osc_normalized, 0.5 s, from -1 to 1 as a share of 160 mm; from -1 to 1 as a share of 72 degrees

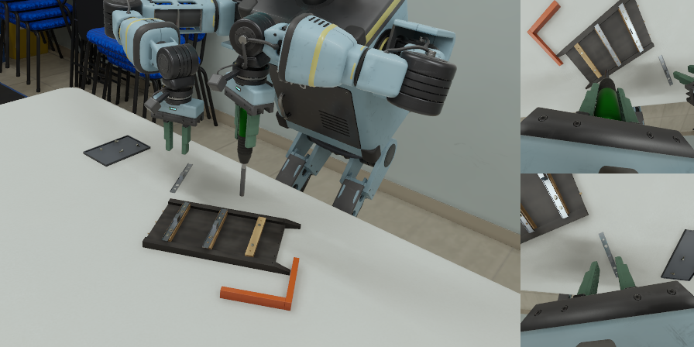R 455 -124 864, 0 0 -100, 36 -93 0, 30. L 479 98 979, 1 -1 -100, -33 -94 0, 31. Base. Camera 1243 707 1461, -70 -51 -50, -63 77 8

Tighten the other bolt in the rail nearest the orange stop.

[0.000, 0.000, 0.000, 0.000, 0.000, 0.000, 0.46, -0.165, 0.664, 0.133, 0.000, 0.000, 0.000, 1.00, 0.000, 0.000, 0.000]
